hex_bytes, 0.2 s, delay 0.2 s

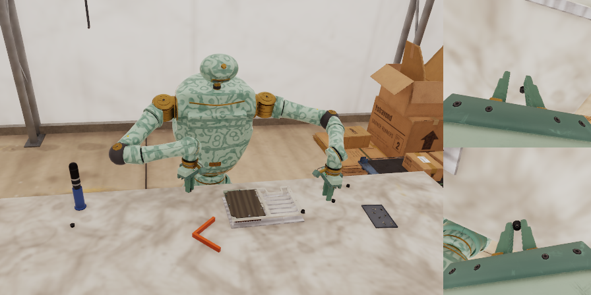R -98 952 1324, -1 100 0, -57 -1 -82, 16. L 500 951 1303, 0 100 0, -18 0 98, 28. Base. Camera 1013, 2 49 87, 100 -4 0

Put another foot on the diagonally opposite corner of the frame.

9C569F7A8800800800FF673986288D800800800BE8800800800
